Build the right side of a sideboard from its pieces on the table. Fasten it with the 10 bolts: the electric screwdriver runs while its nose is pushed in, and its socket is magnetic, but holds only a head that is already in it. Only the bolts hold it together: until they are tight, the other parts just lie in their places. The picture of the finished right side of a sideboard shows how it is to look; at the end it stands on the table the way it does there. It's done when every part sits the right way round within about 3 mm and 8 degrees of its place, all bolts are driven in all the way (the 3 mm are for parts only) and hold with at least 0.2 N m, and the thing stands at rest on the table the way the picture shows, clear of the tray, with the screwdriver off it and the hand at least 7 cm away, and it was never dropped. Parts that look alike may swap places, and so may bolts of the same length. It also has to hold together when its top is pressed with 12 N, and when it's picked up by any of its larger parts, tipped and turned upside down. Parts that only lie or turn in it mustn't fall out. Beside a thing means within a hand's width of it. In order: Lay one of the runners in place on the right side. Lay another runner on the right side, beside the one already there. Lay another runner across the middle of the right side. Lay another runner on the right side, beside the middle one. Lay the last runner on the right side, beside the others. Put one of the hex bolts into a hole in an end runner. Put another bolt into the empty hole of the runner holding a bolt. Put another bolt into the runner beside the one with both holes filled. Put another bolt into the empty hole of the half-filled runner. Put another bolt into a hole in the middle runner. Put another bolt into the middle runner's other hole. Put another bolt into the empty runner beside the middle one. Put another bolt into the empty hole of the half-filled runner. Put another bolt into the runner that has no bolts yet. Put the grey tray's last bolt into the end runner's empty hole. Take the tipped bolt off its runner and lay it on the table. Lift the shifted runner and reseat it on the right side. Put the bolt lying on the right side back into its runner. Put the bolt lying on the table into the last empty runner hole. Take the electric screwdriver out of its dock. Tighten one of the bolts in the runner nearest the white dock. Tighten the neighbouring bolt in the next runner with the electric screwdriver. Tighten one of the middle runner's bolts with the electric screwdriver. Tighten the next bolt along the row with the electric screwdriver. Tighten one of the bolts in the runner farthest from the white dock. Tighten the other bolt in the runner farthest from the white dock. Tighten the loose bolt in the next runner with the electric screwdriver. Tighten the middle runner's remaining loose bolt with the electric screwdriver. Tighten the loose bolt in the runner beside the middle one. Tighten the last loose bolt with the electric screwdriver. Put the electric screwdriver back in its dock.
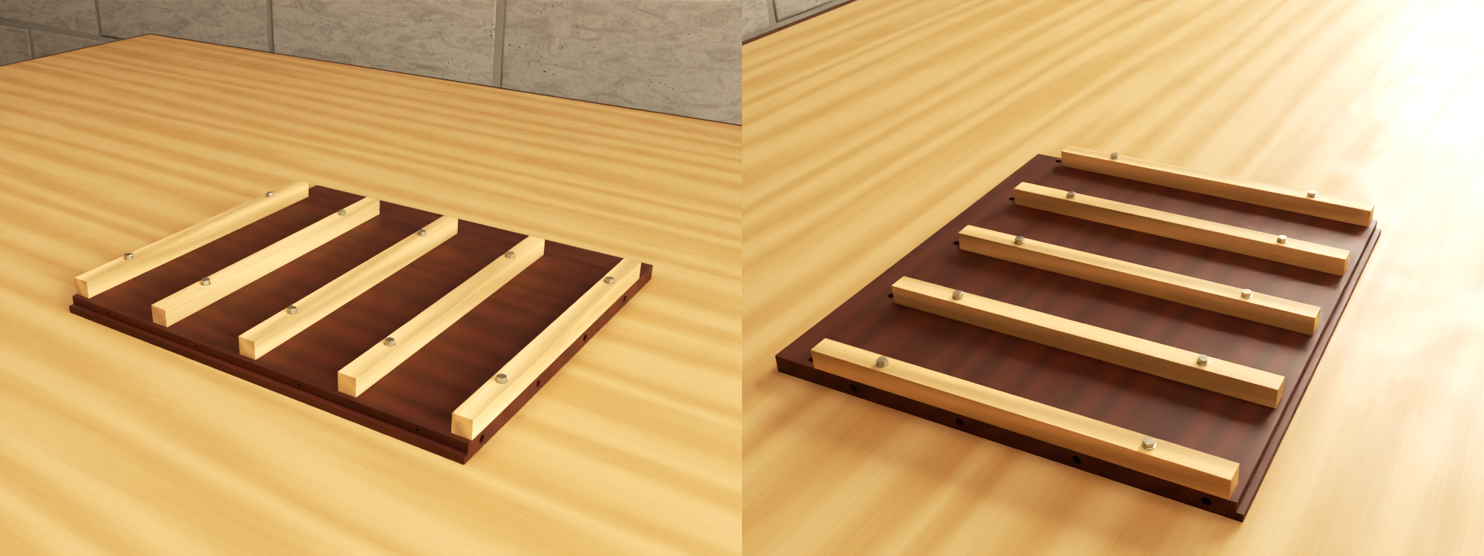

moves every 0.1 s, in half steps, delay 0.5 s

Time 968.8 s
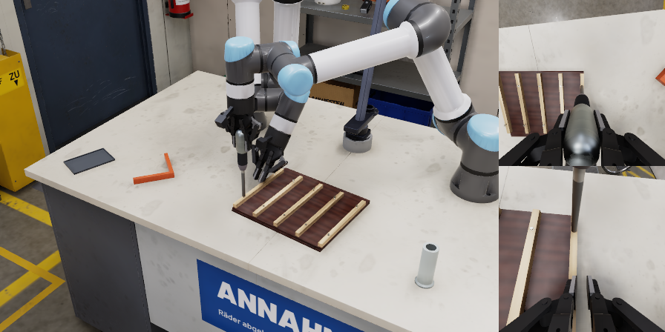C532 R503746622459585467422486561014 L491705602500600500421500562035

hold
L500510500
hold
hold
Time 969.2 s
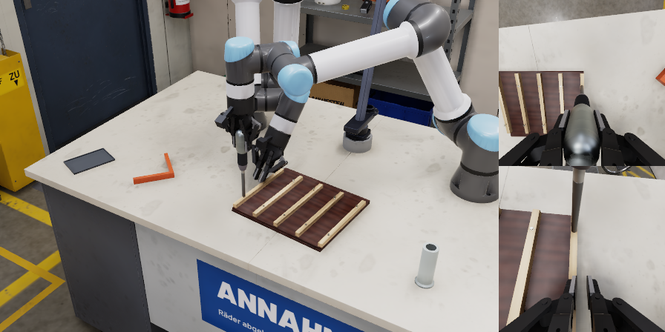C532 R503746622459585467422486561014 L491705602500600500421500562035

hold
hold
hold
hold
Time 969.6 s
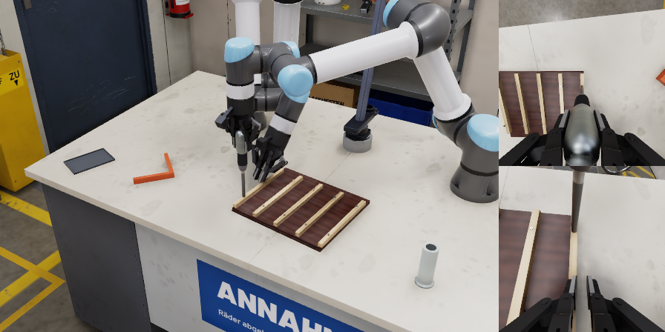C532 R503746622459585467422486561014 L491705601500600500421500562035

hold
L501508502
L501510502
hold
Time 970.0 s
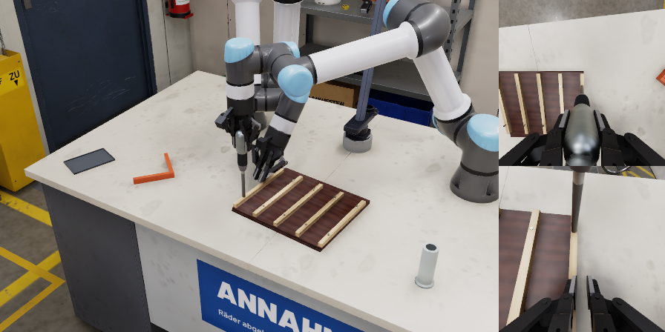C532 R503746622459585467422486561014 L491705601500600500421500562035

hold
L500508500
hold
hold
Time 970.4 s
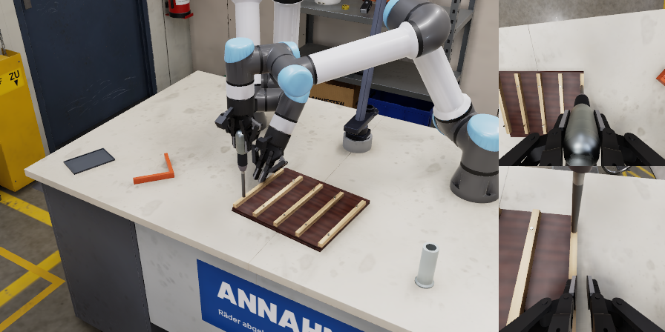C532 R503746622459585467422486561014 L491706602500600500421500562035

hold
L500510500
hold
hold
